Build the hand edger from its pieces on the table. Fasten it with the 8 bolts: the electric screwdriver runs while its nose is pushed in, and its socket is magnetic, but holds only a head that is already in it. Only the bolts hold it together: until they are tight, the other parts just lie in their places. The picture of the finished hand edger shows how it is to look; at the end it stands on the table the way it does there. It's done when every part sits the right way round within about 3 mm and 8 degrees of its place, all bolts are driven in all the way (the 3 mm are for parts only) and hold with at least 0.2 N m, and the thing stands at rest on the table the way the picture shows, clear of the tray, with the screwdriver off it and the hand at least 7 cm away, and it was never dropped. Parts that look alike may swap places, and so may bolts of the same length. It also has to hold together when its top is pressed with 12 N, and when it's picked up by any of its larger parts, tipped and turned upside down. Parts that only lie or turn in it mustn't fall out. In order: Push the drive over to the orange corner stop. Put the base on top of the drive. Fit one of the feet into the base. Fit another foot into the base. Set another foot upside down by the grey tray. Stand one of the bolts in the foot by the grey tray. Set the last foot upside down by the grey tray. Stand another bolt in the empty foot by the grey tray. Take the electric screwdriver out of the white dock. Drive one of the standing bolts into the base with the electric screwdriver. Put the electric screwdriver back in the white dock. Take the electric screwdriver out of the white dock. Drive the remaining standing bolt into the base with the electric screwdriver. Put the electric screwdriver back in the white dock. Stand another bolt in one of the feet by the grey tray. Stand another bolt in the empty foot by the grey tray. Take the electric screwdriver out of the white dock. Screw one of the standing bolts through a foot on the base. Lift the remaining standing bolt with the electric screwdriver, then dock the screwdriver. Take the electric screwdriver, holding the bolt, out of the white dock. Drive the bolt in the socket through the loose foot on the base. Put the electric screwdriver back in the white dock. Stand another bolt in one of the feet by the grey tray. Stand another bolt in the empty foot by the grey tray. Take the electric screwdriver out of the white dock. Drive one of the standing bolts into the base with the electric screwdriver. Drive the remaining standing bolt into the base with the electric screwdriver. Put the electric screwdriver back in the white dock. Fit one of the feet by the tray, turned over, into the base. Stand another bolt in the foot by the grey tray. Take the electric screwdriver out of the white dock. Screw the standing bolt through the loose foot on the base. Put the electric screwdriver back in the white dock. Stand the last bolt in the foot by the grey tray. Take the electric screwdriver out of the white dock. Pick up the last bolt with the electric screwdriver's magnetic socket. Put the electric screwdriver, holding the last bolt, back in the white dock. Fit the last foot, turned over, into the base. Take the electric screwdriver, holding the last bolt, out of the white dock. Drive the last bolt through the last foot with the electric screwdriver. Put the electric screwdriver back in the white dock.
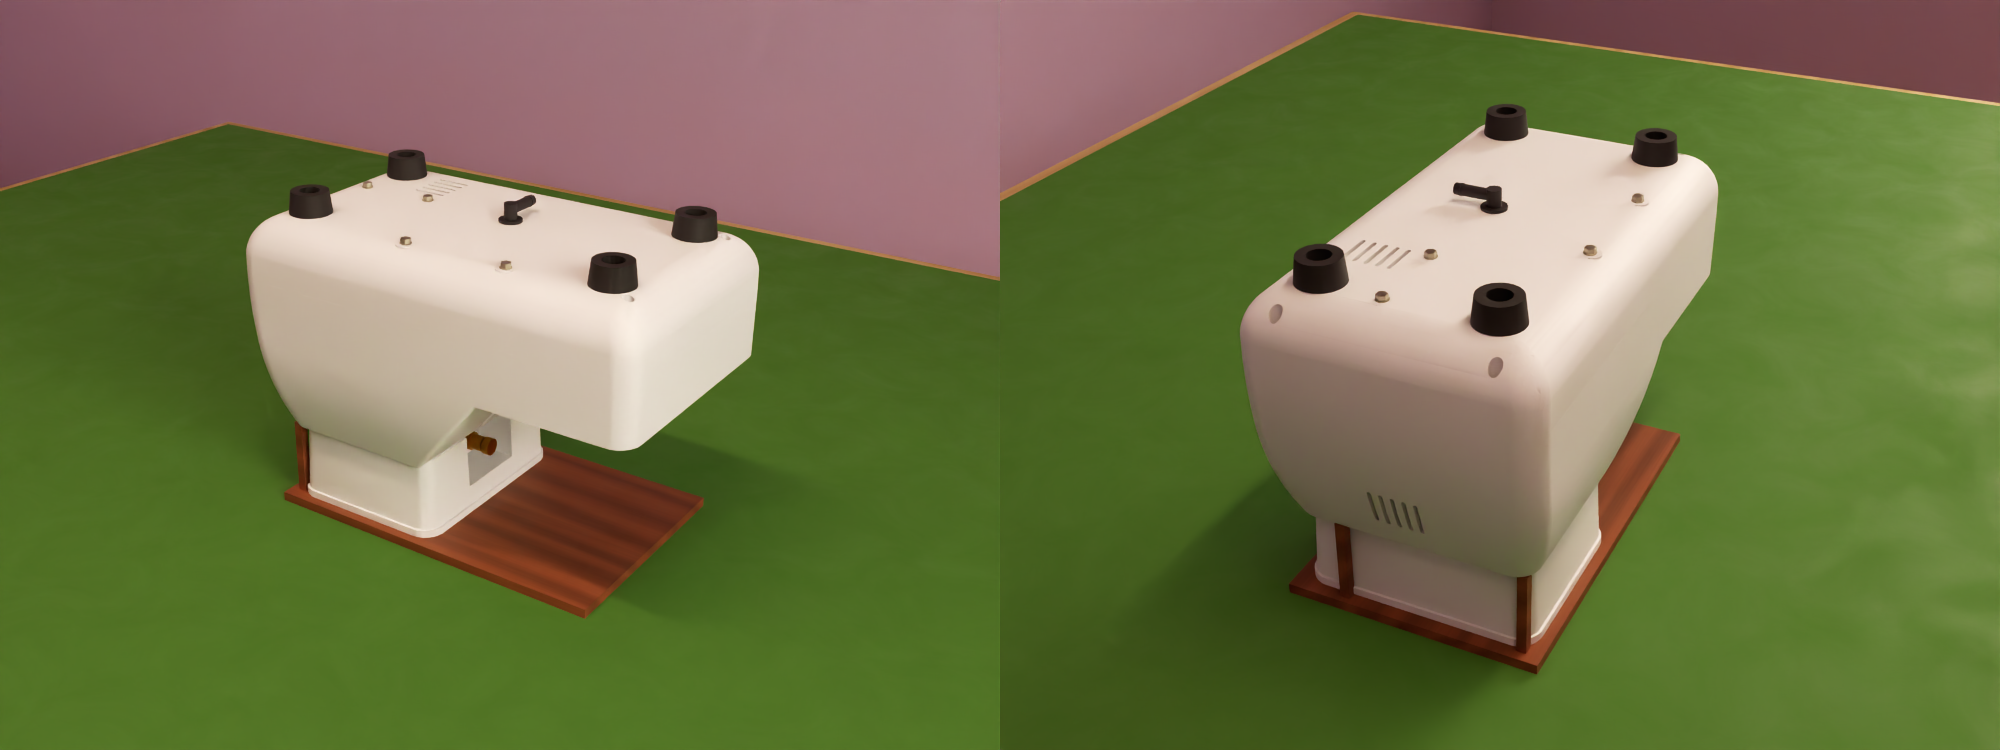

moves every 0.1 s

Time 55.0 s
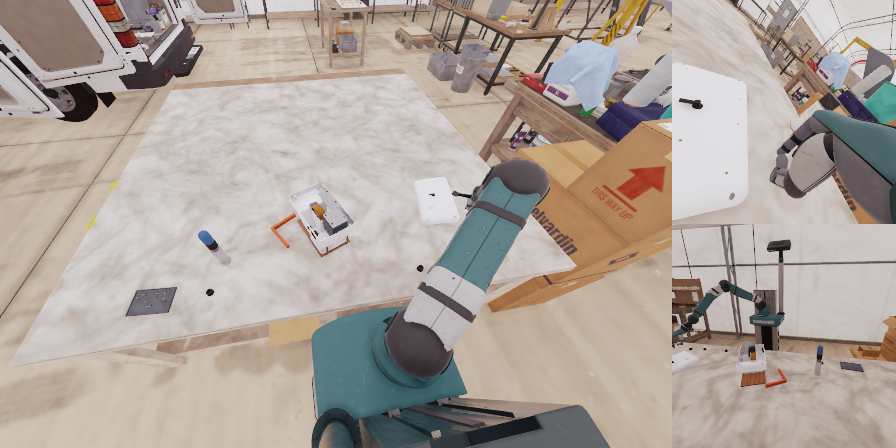C553 R643682409509599511562486578013t518531615i515573629m506544574e583575327

Rt497458509i500529496
Rt500481499i501514497
Rt500493498i501507498
hold
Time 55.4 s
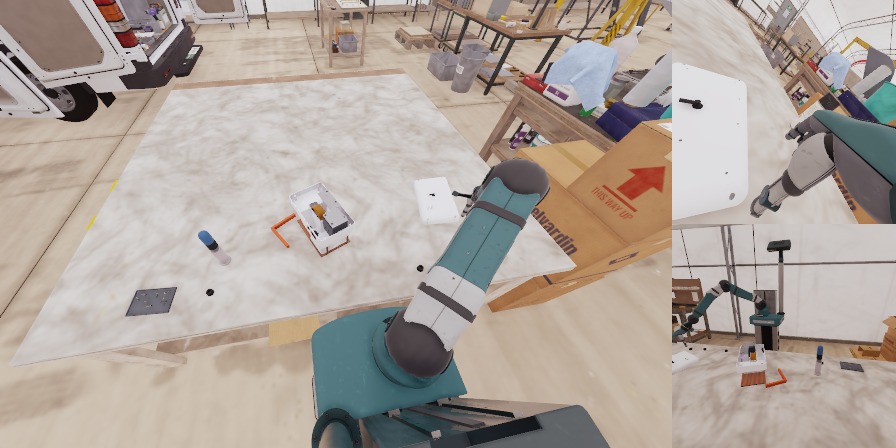C553 R643682409509599511562486578068t515490624i515603625m506544574e583575327

Ri500503499
Rt500501500i500499500
R495500504499497499500t500515501i500488501
R488501511497493498500t500517498
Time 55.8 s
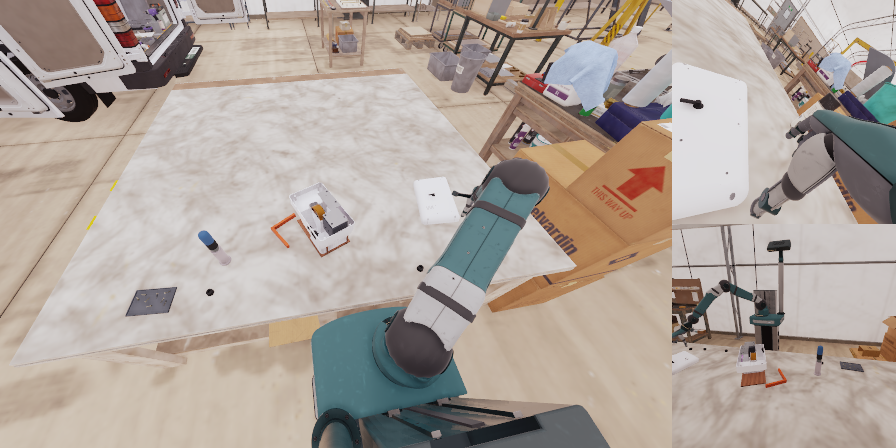C553 R642682409509599511560486579064t515493624i516600625m506544574e583575327

R478503521495488496500t500514495i500486495
R469505531493484494500t500511488i500487487
R464506536492481494500t500511485i500487483
R464506536492481493500t501512488i501490488
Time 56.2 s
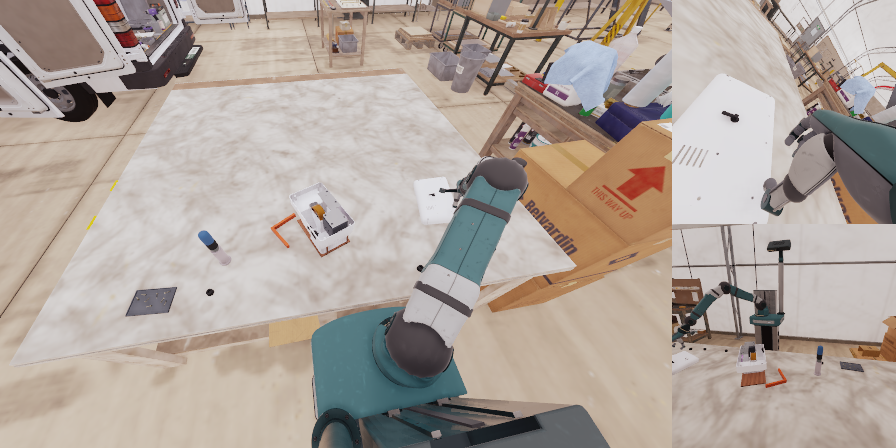C553 R631684421515599503540491591035t516512613i516580613m506544574e578579333

R464506535493481493500t501513494i501490495
R465506532493481493500t501509498i501490499
R470505526494484494500i500498499
R478503519496489496500t500503498i500497498m500500498
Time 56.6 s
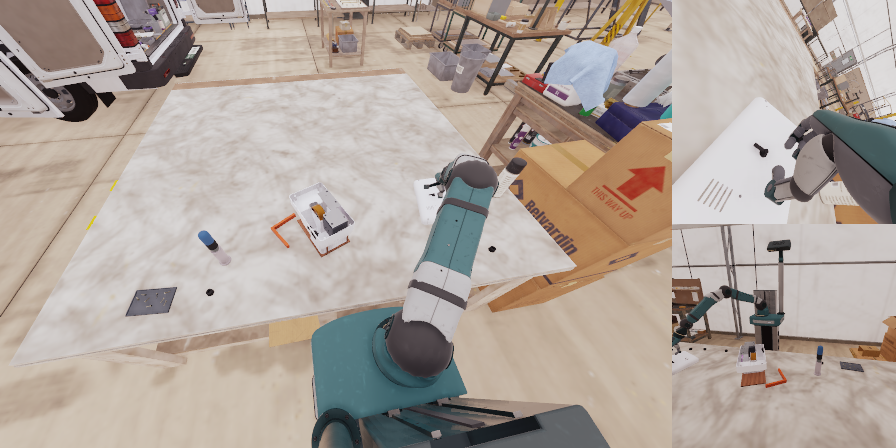C553 R619686433524597498516498599018t517524607i517570608m506544574e572586340

R486501512499494498500t500508496i501492496m500500497
R493500505500498499500t501513494i502486494m500500497
Rt501513495i502487495m500500497
R500499500500500500500t502510497i502491497m500500497
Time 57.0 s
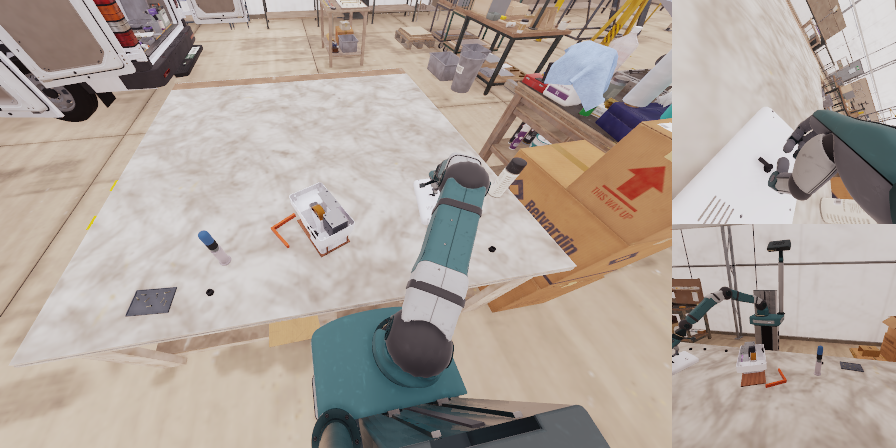C553 R614687437527596498508500600000t517536601i519558602m506544571e570588342

R500500500t502507499i501494500m500500497
Rt501503501i500497502m500500497
Rt499489505i498509506m500501504
Rt499489505i498510505m500501504
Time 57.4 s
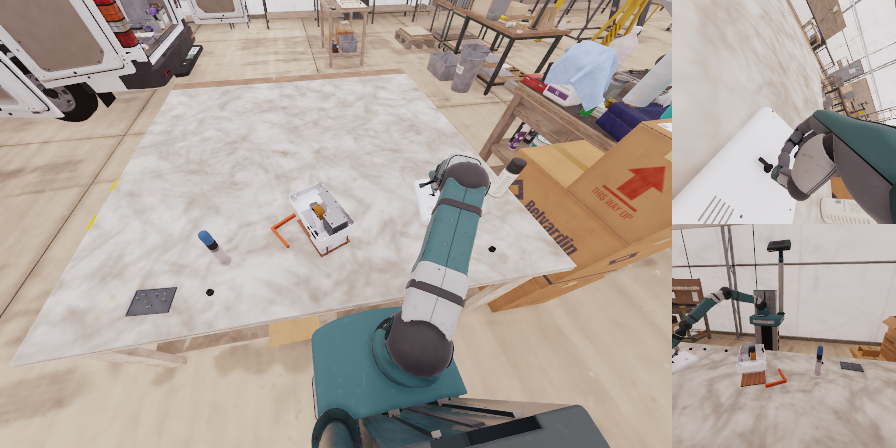C553 R614687437527596498508500600000t519541602i520554603m506544568e570588342

hold
Rm500500502
Rt500499500
hold
Rm500499501
hold
Rm500499501
hold
